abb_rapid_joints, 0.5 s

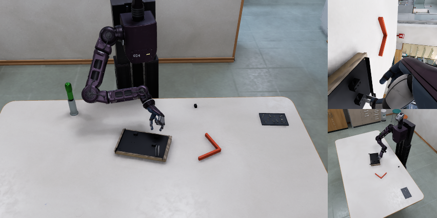R joints 36 30 -80 121 -13 -70 9, 445 1 93, 69 -31 -65, 42 91 2, 18, tips 12 18 104, 13 61 105, 6 37 62, -9 34 55, -18 33 50. Torso joints 686. Base. Camera 1665 -269 1328, -73 18 -66, 24 97 1
MoveAbsJ [36.3,30.2,-79.8,120.5,-13.2,-70.4,8.7], vmax, fine, tool0;
g_MoveTo 18.1;
Set_thumb [12.4,18.0,104.0];
Set_index [13.0,61.0,105.0];
Set_middle [5.5,36.5,62.4];
Set_ring [-8.6,34.3,55.2];
Set_little [-17.6,32.8,50.1];
Set_torso [685.6];
Set_base [0.0,0.0,0.0];

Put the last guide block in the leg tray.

MoveAbsJ [36.4,29.8,-79.8,120.5,-13.1,-70.8,8.5], vmax, fine, tool0;
g_MoveTo 18.3;
Set_thumb [12.6,18.5,104.0];
Set_index [13.0,60.3,105.0];
Set_middle [5.5,36.6,61.7];
Set_ring [-8.6,34.4,54.5];
Set_little [-18.1,32.9,49.4];
Set_base [-1.5,9.8,0.0];
